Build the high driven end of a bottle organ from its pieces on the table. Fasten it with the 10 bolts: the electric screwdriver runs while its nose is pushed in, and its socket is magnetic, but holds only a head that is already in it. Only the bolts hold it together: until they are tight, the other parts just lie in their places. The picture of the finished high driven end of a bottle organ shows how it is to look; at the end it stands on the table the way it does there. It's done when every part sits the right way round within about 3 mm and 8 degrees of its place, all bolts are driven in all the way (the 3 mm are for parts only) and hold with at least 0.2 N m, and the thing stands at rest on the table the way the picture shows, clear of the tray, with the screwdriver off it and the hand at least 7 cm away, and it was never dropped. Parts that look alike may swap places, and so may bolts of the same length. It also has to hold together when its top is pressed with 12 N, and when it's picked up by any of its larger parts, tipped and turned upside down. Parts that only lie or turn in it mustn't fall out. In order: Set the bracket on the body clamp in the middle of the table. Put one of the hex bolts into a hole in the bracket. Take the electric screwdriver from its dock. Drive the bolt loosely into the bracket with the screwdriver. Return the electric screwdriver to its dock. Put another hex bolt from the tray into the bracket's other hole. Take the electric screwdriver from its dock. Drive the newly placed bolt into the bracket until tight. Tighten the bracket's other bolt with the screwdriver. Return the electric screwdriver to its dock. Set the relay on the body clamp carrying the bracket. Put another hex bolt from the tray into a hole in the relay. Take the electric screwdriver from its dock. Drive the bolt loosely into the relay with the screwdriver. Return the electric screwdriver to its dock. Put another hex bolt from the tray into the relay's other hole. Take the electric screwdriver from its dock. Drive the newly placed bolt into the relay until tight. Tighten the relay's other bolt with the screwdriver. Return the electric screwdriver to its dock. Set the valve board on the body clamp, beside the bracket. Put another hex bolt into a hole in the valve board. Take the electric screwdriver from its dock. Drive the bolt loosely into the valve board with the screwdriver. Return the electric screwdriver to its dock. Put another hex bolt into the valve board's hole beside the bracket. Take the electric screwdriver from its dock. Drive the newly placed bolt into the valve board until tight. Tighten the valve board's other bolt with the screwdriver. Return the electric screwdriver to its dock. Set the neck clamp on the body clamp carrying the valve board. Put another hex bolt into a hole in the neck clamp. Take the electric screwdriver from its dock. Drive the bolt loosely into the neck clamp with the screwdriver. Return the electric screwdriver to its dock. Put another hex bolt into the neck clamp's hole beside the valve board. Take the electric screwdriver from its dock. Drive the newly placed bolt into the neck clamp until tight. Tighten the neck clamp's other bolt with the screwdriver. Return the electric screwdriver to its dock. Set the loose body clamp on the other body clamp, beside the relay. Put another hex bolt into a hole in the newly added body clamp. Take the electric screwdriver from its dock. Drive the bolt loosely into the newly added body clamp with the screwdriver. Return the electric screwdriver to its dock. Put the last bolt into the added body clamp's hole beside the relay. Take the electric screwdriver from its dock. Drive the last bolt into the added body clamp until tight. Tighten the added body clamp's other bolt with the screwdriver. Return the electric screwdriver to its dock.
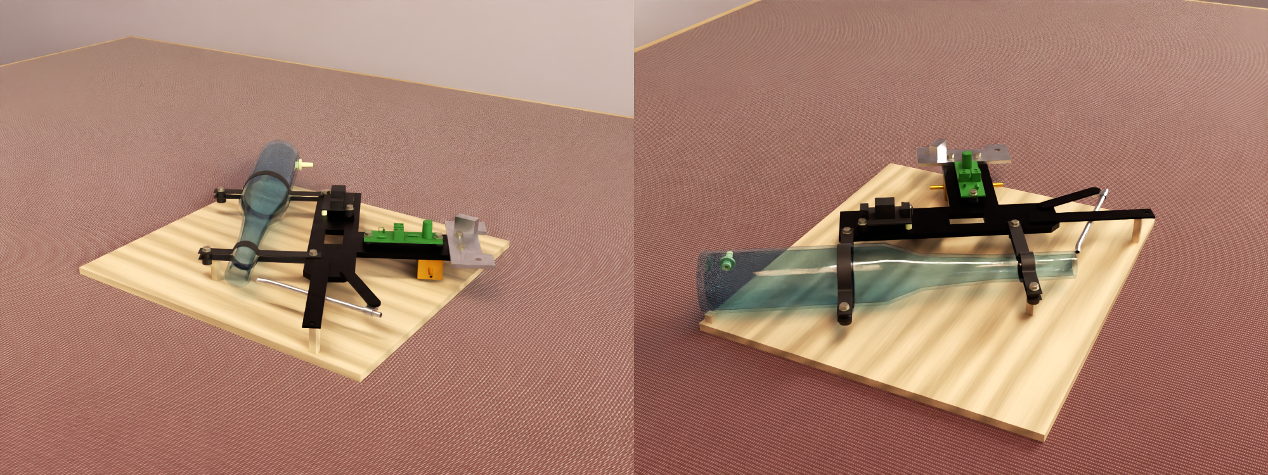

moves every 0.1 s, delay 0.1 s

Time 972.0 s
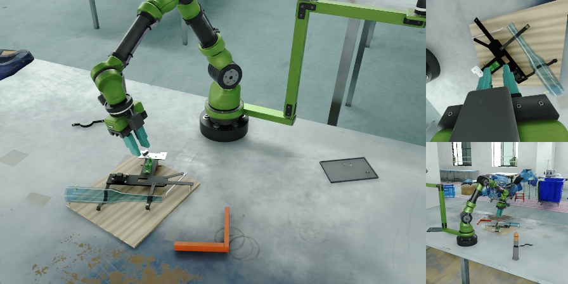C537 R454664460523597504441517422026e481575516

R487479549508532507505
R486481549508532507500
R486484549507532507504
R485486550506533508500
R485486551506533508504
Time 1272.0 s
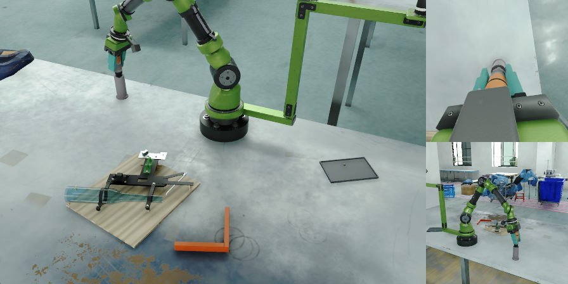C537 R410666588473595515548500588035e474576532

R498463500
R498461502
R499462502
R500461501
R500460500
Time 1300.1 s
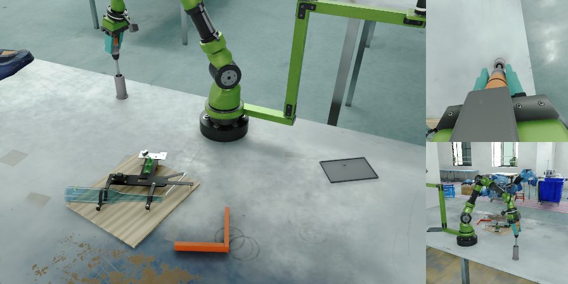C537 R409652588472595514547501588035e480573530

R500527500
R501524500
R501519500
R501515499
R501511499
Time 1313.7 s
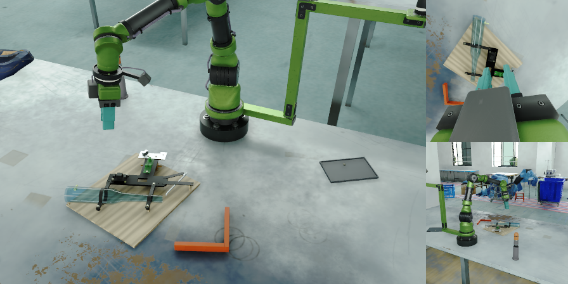C537 R437646458483599502466492594028e503572508

R539509467500491498500
R540508467500490499500
R541507467500490499500
R542506470500491498497
R544506473499491498500
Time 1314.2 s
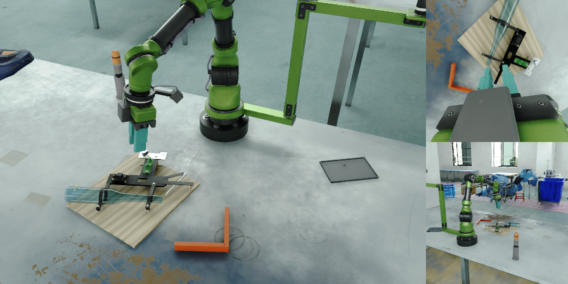C537 R457650442485599499451493587024e508572505

R546506476499490499500
R549508481500490499500
R550509486500491499496
R551510488499491499500
R552509489499490499500
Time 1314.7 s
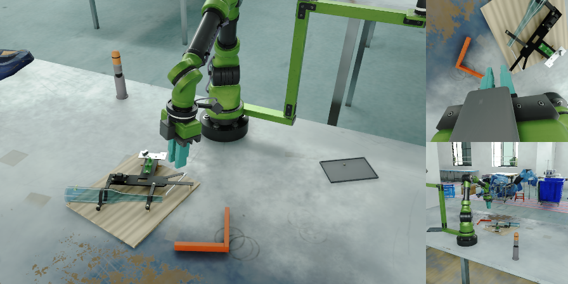C537 R482654431487599497437495577017e513573504

R553509491499490498500
R554509493500491499497e515501499
R554510495500491499500
R553510497499491499500
R551510500499491499500
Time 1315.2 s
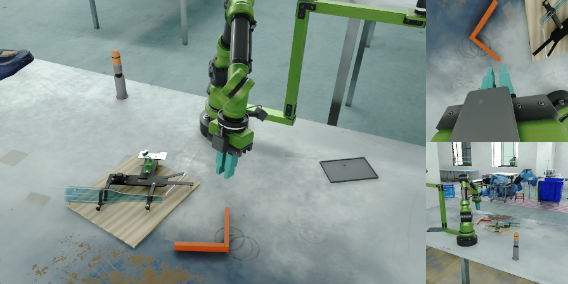C537 R511659428490599494424496565014e520573504

R550509502499490499500
R549509506499490499500
R549510509499491499503
R550511511500491499500e508501500
R550511512500490499500
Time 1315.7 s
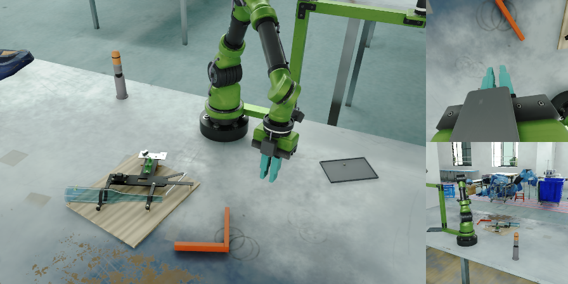C537 R540665431493599490413498550014e526574504

R549510516499490500496e505501499
R550510520499491500500e502501498
R547510523499491499500
R546511525499491499506e505502498
R545513528499491500500e505503496
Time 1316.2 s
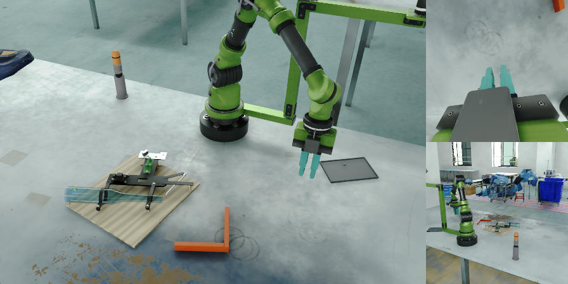C537 R566670442495599488406499533012e530575504

R543515530499491500500
R541516533499490500500e509505495
R539516534499490499500e507507491
R536518534499491499500e508509488
R536519535499491500500e511511486
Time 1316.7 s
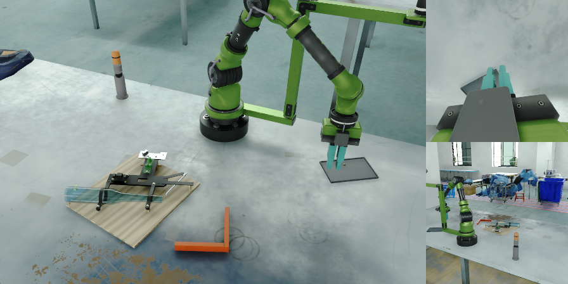C537 R588679459497599485401500517013e534577501

R533519536499491500500e513513485
R530519536499492500500e514514486
R523517530499493500500e512514486
R516515523499495500500
R508513513e507509492
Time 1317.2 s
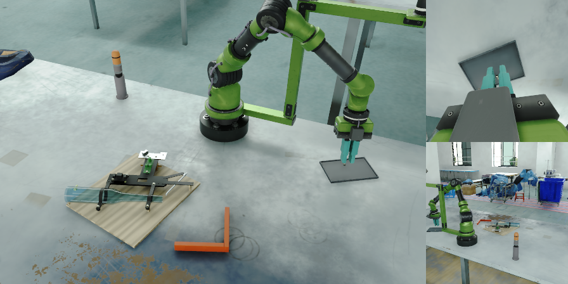C537 R603688477499598483400499502013e541584494

R504512506500499499500
R501508501
hold
R500500500
hold
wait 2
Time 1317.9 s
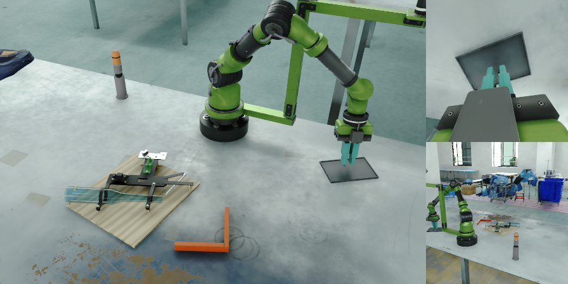C537 R604692479500598482400500501013e544587491

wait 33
R500503501500499501500
R499507501501498501500
R499509501501498500500
R499508501500498500500
R500506501
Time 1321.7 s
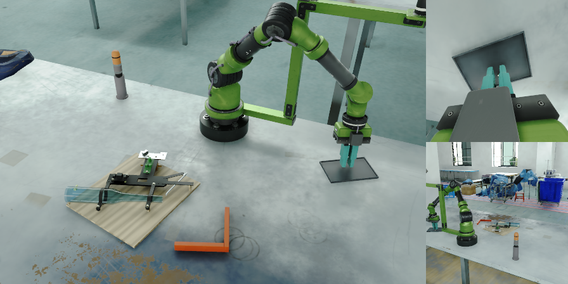C537 R604695480500599483400500498013e544589490

hold
hold
hold
Re501498504
hold
hold
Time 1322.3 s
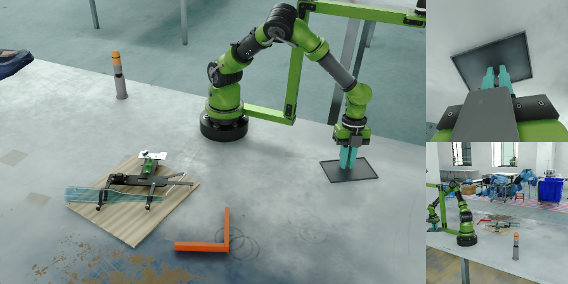C537 R604696480500599483400499498013e545589491

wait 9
R500501500
R499503500
R499503500
R500503500
hold
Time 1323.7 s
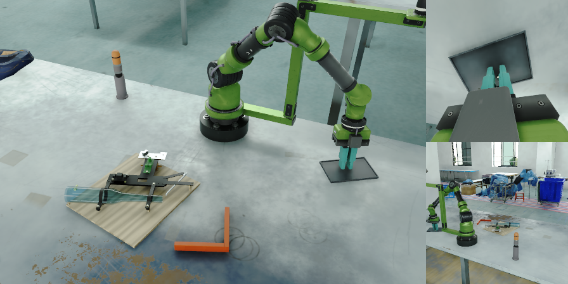C537 R604697480500599483400499498012e546589491

R500502500500500500488
hold
hold
R500501500
hold
hold
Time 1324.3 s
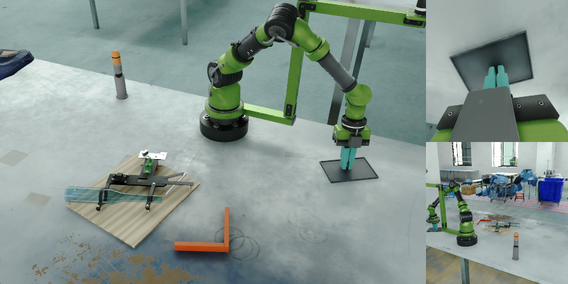C537 R604697480500599483400500498006e546589491

hold
hold
hold
hold
Re507494514
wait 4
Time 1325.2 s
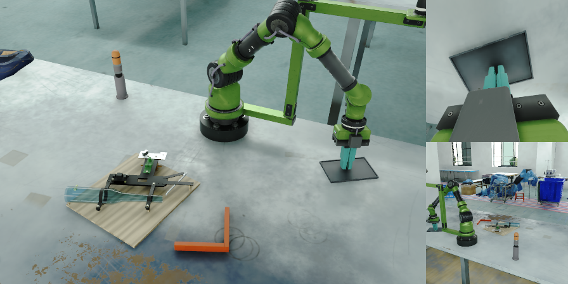C537 R604697480500599483400500498006e547587495

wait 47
R500499500
R499491500e493498498
R496483498501496500500
R485482492502487501500
R474485486502479502500
R464488482503472503500
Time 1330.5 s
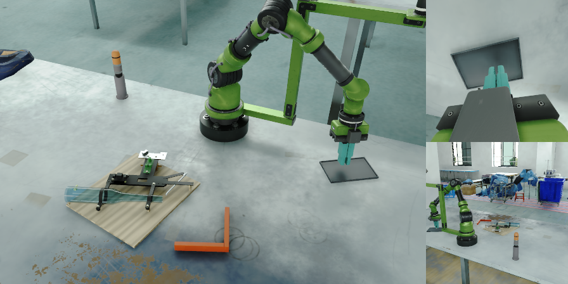C537 R600691478501599485401499485006e542585494

R457490480503468503500
R455493479503467502500
R454495479503467502500
R454495478503466502500
R453495478503466502500
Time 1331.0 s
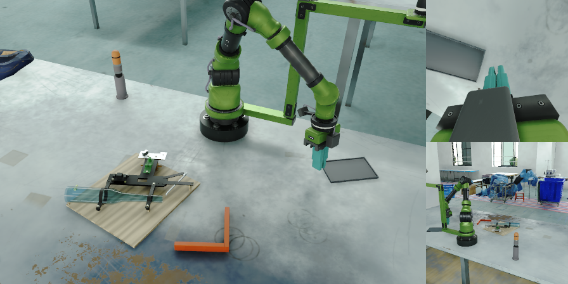C537 R577686466505600492426498433006e521579492

R454495478503466501500
R454496479502466500500e458505498
R454497479502466499500
R453498479501465499500
R454498478501465498500
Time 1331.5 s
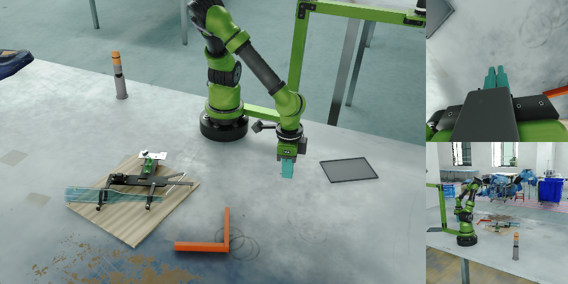C537 R555684456508600499474502404006e499581491

R455498477501466498500
R455500477501466497500
R455503478500466497500
R455507479500467496500
R458509481500470496500
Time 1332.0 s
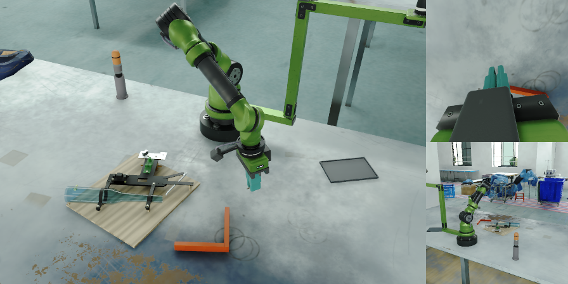C537 R528684442512599508541502409006e479589490

R468510485500477497500e480519495
R479510490499484499500
R490511495499491499500
R496511498500496500500
hold
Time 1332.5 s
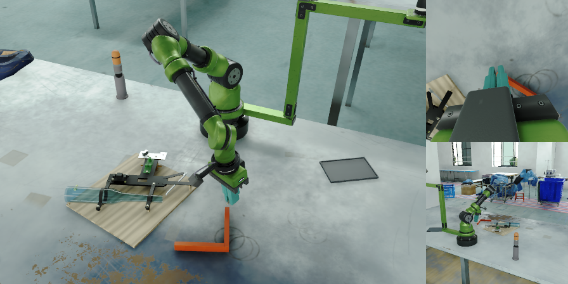C537 R516689436513598512567500426006e470598487

R500502500
hold
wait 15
R500502499
R500505498
R500504498
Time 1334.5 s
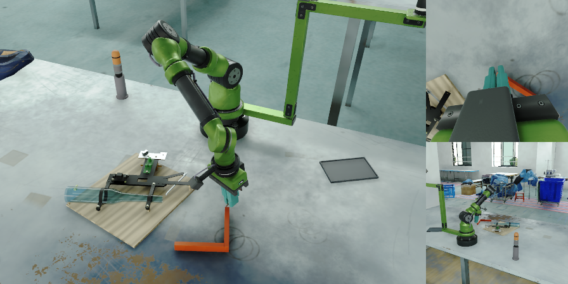C537 R516691436512598512568500427006e470599486

hold
hold
R500500500
R500501500500500499514
R500501500500500499506
hold
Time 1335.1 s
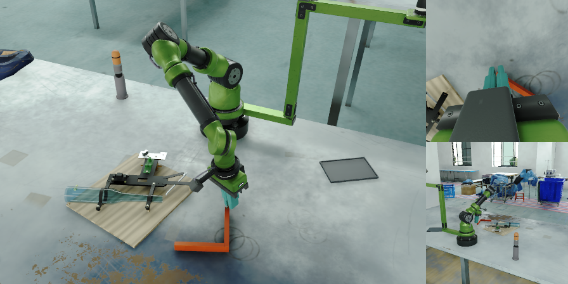C537 R516692435513598512568500427006e470600486

hold
hold
hold
hold
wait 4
Re519484500
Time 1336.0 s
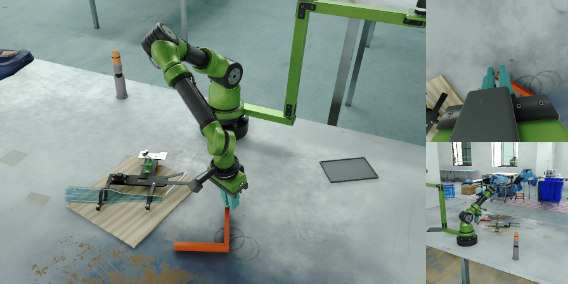C537 R516692435513598512568500427012e470600486

hold
hold
hold
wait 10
R500500500500500501500
R500500500497500504500
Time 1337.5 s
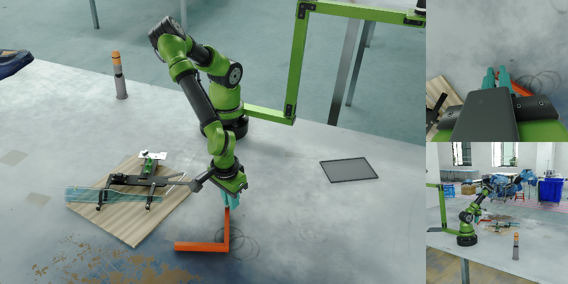C537 R516693435513598512568500427012e475596486

R500501500494500507500
R500501500491501510500
R500501500489501512500
R500501500488500514500
R500501500488500514500
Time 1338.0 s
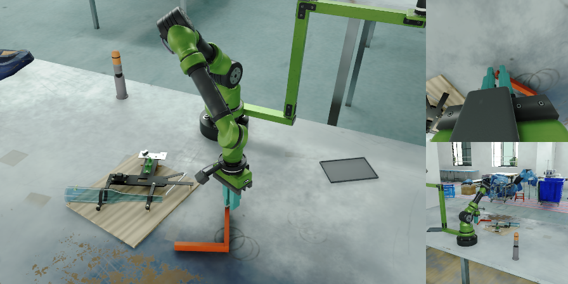C537 R516693435502600502568500426012e481589488

R500501500487500514500
R499501500487500514500
R500501499488500515500
R500501499488501515500
R499502500487501514500
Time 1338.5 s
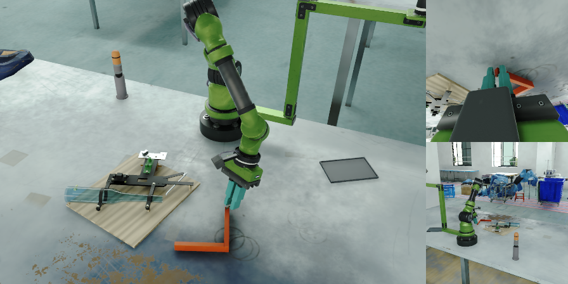C537 R516694435474594476568501427012e498582489

R499502500487500514500
R499501499487500514500
R499501499487500514500
R499502499488501514500
R500502499488501514500
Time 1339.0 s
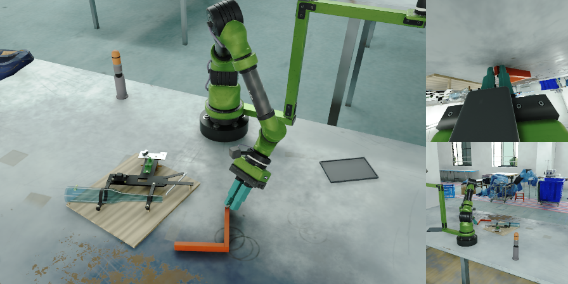C537 R515694435453578457567500426012e512584484

R500501499489500512500
R499501499491500509500
R499500499494500507500
R500500499496500505500
hold
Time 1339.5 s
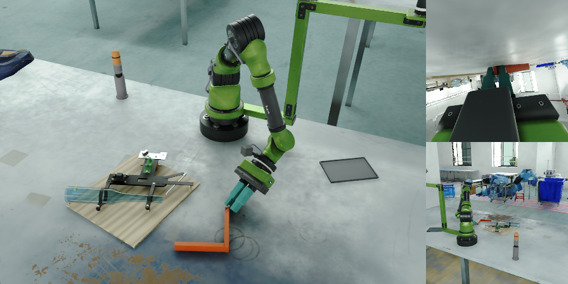C537 R515695434438555444567500426012e523591478

hold
hold
hold
Re519495509
hold
hold
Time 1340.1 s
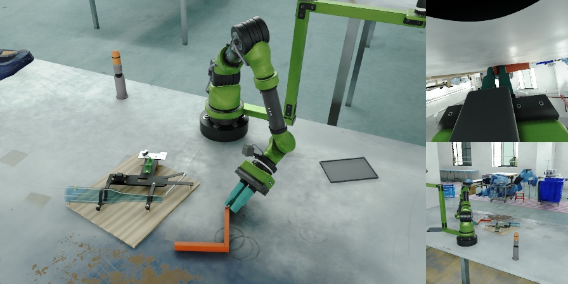C537 R515695434437553443567500426012e528592479

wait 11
R500500500500500500488
hold
hold
hold
hold
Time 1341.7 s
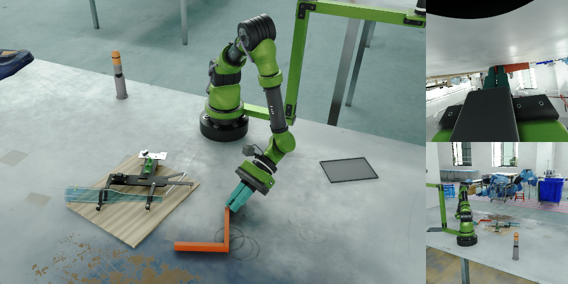C537 R515695434437553443567500426007e529591480

hold
hold
hold
hold
hold
hold
Re509499504
hold
hold
R500500500
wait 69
R499494499
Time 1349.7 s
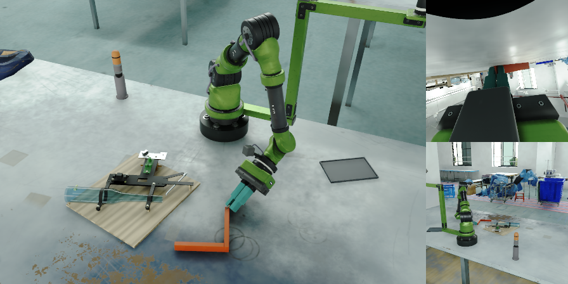C537 R515695434437553443567500426006e532591481

R499485498
R495479500498503497500
R490478502494508492500
R483479505489514485500
R476481508485521478500
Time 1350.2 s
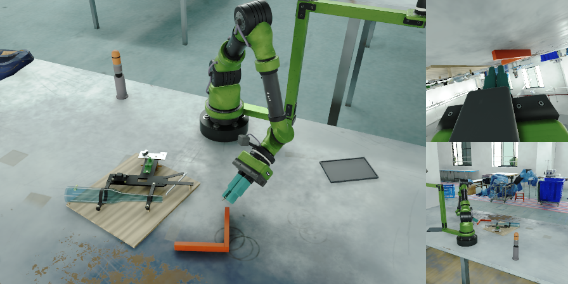C537 R513687434437554444563493422006e527584487

R471483508482525475500
R469485508482527475500
R468488509482528476500
R469491509482529477500
R469493510483530478500
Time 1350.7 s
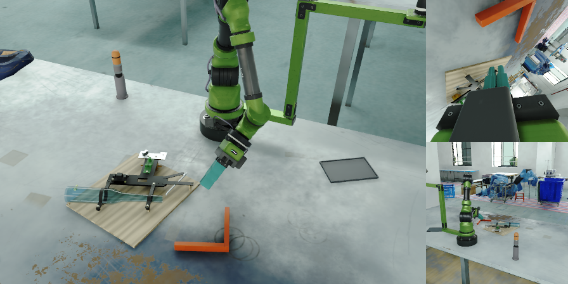C537 R496678439441567455504447416006e514574501

R468492509483531479500
R468493508483532480500
R468495507484533481500
R468497507484533482500
R468497507485534483500
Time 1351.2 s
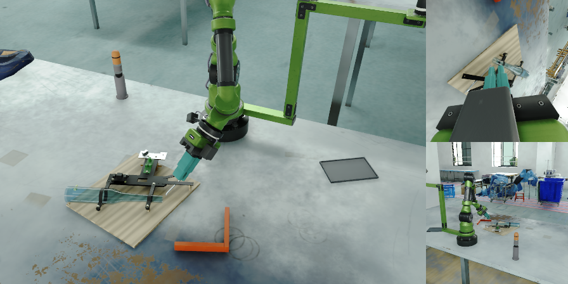C537 R480675442445576465445436447006e508570510

R469497507485535484500
R469498508485535485500
R468498509486535486500
R467498509487536486500
R468499509488537488500
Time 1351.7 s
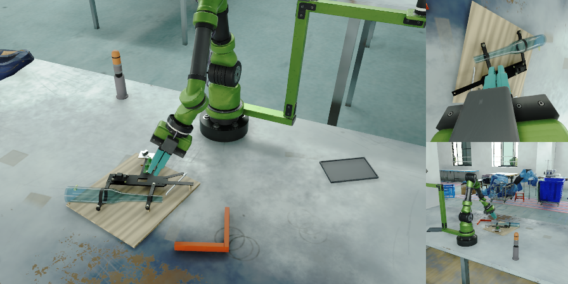C537 R462674447451585479413455519006e504570512

R468501509488538489500
R468503509488538490500
R468504510489539492500
R469505509490539493500
R469506508490539494500
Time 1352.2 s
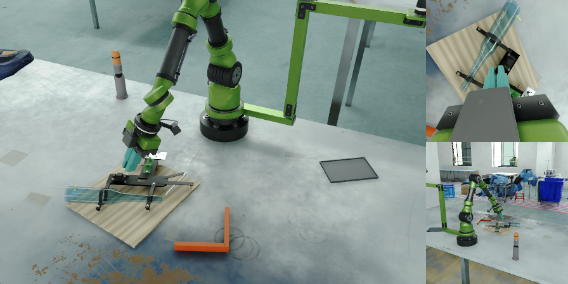C537 R444675451458591493444481581006e497572509

R470508508491539495500
R471511508492538496500
R475513506493533498500
R480513505495525499500e484511489
R487513503497516499500
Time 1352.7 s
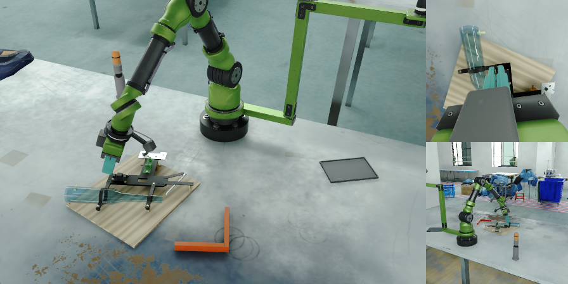C537 R430681455465593505507497600006e488578500

R493512501498508500500
R498509500499502500500
hold
hold
hold
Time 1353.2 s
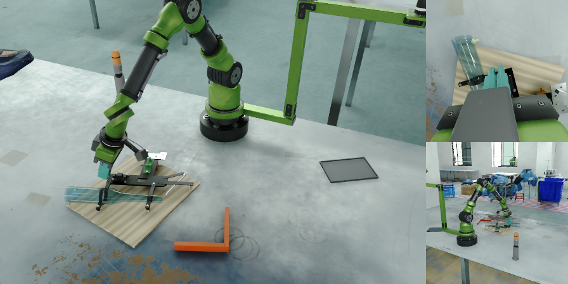C537 R427685455466594507517499599006e484581498

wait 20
R500501500
R500505500
R500507500
R500505500
hold
hold
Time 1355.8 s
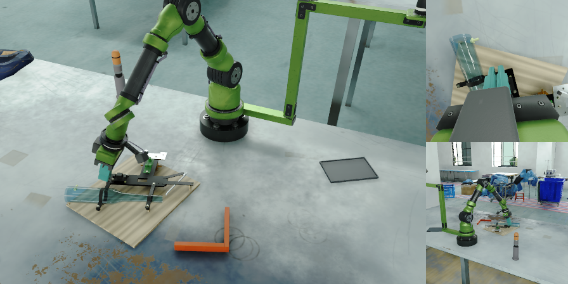C537 R427687455466594507517499599006e484582497

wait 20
R500501500
hold
R500502500
R500502500
R500503500
